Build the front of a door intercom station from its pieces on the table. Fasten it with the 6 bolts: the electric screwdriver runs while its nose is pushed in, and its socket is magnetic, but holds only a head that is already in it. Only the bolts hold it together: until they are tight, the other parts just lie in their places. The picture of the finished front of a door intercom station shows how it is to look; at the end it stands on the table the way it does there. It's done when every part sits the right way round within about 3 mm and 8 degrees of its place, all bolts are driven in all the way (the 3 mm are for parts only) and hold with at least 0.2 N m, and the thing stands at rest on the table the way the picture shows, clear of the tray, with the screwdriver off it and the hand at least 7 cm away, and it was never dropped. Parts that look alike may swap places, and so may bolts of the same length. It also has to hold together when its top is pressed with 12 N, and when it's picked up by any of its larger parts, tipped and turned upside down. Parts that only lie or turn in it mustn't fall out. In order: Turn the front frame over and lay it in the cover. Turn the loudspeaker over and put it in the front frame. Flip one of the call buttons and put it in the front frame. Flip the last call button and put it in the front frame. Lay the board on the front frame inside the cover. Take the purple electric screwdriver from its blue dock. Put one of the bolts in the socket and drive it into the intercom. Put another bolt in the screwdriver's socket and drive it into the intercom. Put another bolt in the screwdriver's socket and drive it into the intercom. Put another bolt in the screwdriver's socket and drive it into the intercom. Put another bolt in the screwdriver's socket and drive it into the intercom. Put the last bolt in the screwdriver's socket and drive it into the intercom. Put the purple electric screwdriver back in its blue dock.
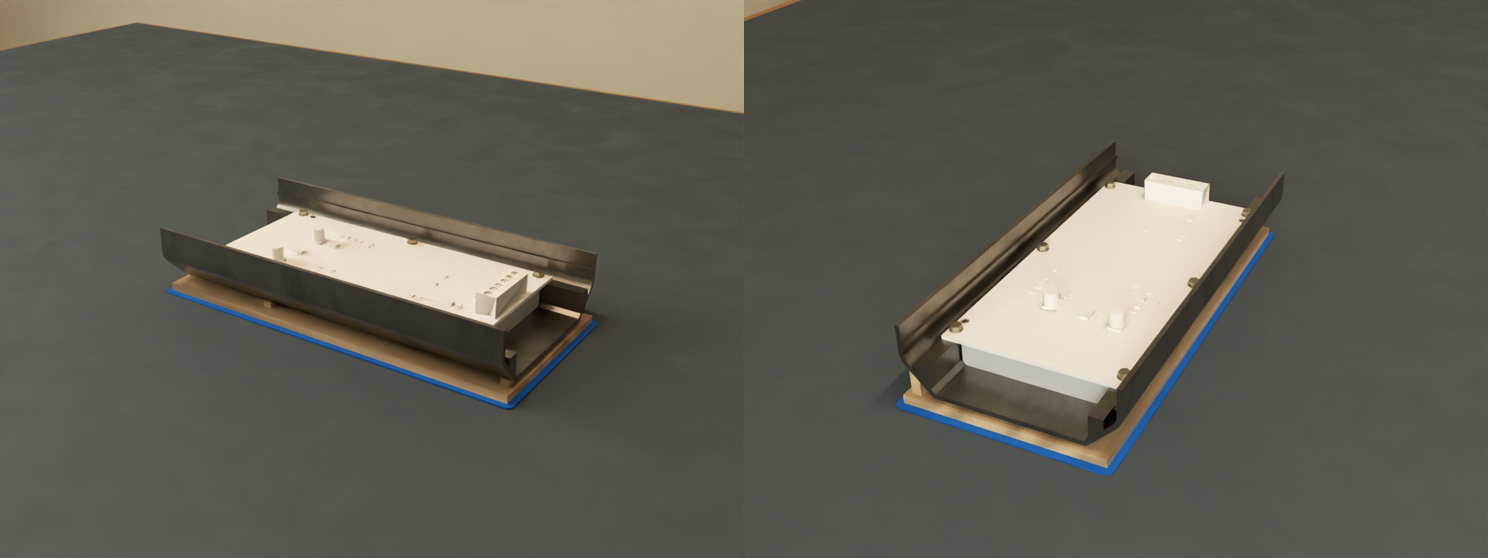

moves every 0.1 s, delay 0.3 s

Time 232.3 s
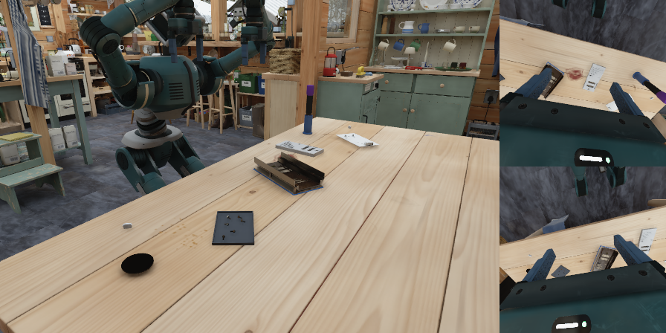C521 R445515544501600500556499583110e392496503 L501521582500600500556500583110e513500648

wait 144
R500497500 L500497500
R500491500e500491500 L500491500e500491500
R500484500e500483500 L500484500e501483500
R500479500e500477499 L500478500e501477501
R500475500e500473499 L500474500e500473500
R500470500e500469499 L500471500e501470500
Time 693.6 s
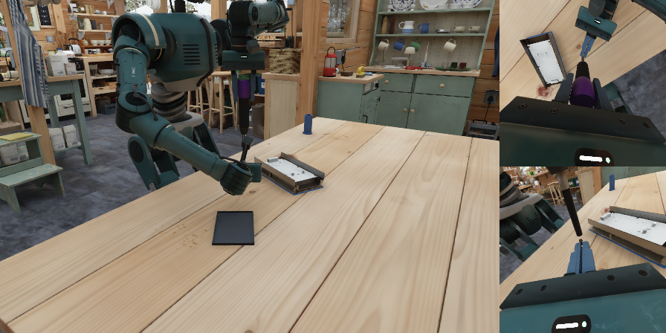C521 R493586483507524597600500493002e427539454 L493539484500600500400500492034e518479555

L500503500
L500502500
L500501500500498500500
L500501500500482500500
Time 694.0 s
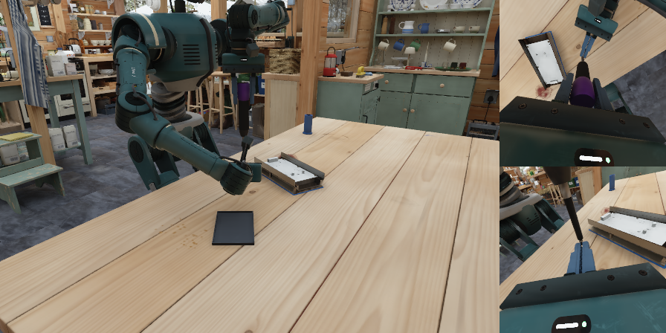C521 R493586483507524597600500493002e427539454 L493540484500600500400500492034e518480555

L500500500500463500500
L500500501500454500500e496491501
L500500501500452500500
L500500500500452500500
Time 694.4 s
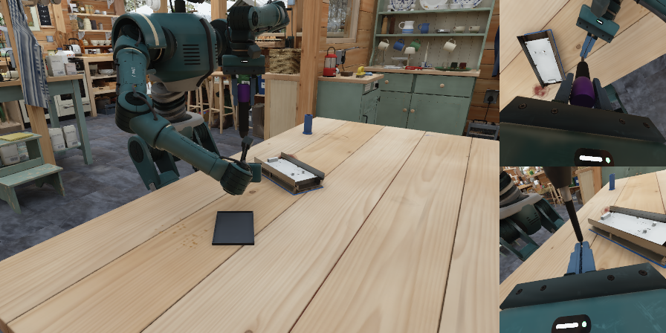C521 R493586483507524597600500493002e427539454 L493541484500600500402500481034e518480555

L500500500500456500500
L500500500500489500500
L499500500500526500500
R500499500501500500500 L500501500500545500500
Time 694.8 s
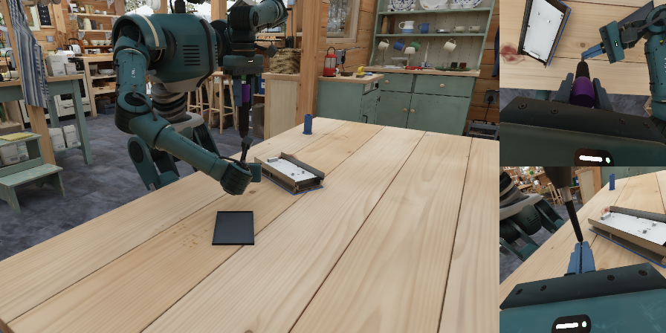C521 R493586483507524597600500493002e426540453 L493541484500600500439500421034e516477555

L500501500500548500500
L500500500500548501500
L500499500500546500500
L500500500500529500500
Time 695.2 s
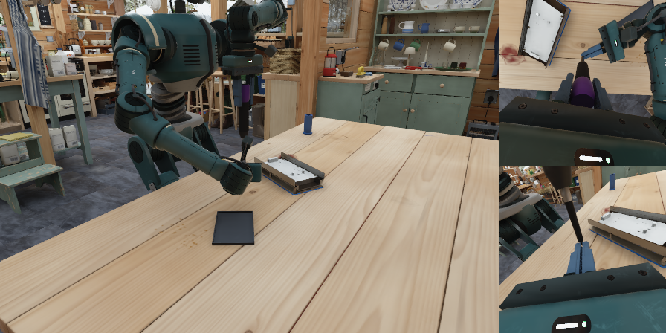C521 R493586483507524597600500493002e427540453 L493541484500600500424500435034e516478555

L500500500500511500500
hold
hold
hold
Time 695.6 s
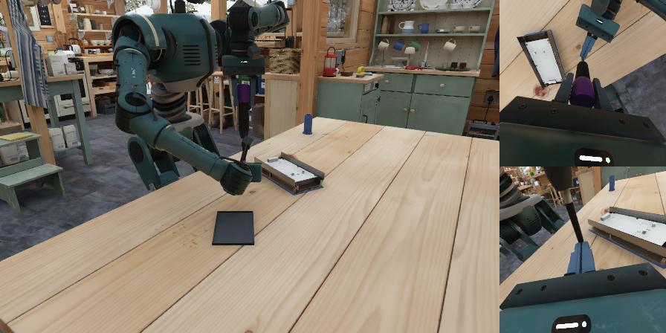C521 R493586483507523597600500493001e427540454 L493542484500600500400500491034e518481555

hold
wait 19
L500499500500495500500
L500499500500482500500
L500499500500471500500
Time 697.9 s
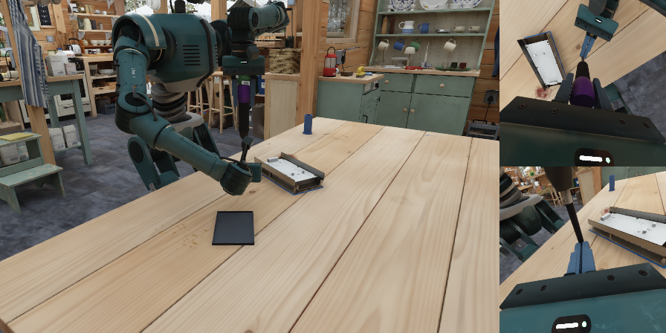C521 R493586483507523597600500493002e427540454 L493542484500600500400500492034e518481555

L500499501500467499500
L500499501500472499500
L500500501500485500500
hold
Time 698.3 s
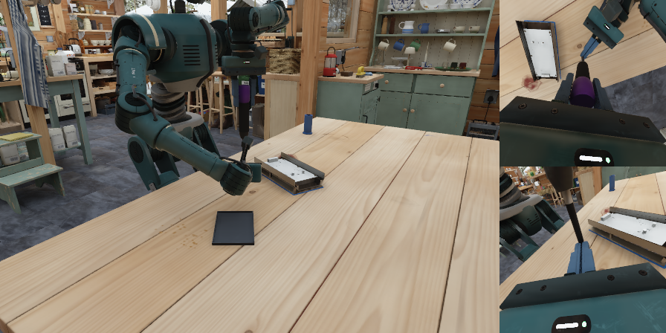C521 R493586483507523597600500493002e427540454 L493542484500600500407500462034e517480555

L500501500
hold
L500501500
hold
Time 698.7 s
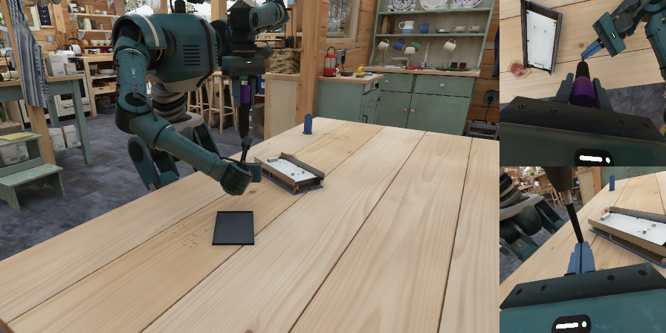C521 R493586483507523597600500493001e427540454 L493542484500600499417500445034e517479555

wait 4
R500500500500500500514
R500500500500500500513
hold
hold
L500497500
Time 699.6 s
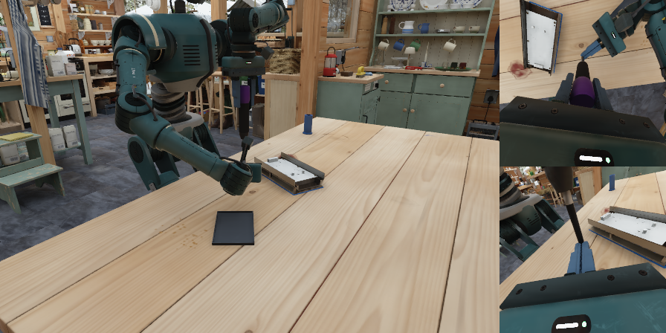C521 R493586483507523597600500493003e427540454 L493542484500600500417500445034e517479555

L500495500
L501492500
R500500499 L502490502500501500500
R500499496 L506490506500504500500
